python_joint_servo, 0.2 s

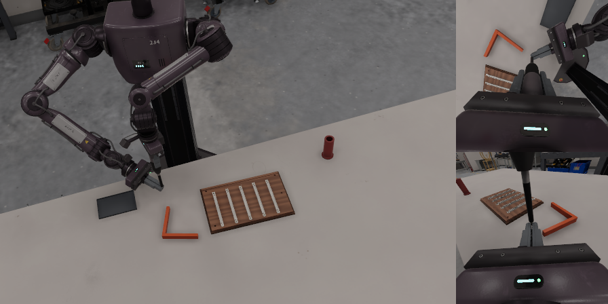R joints 60 45 -118 99 27 3 -120, 474 -1 840, 48 83 -28, 86 -50 0, 1. L joints 119 10 -119 94 -64 26 111, 479 9 999, 2 -1 -100, -89 -46 -1, 31. Torso joints 740. Base. Camera 1642 324 2324, -66 -3 -75, 3 100 -7
right.servo_j([1.050, 0.793, -2.062, 1.730, 0.471, 0.060, -2.091])
right.gripper.move(0.001)
left.servo_j([2.079, 0.168, -2.072, 1.648, -1.109, 0.451, 1.942])
left.gripper.move(0.031)
torso.move(0.740)
base.move(0.000, 0.000, 0.000)

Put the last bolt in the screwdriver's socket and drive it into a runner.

right.servo_j([1.049, 0.794, -2.062, 1.730, 0.474, 0.062, -2.091])
right.gripper.move(0.000)
left.servo_j([2.060, 0.176, -2.053, 1.640, -1.136, 0.440, 2.045])
left.gripper.move(0.000)
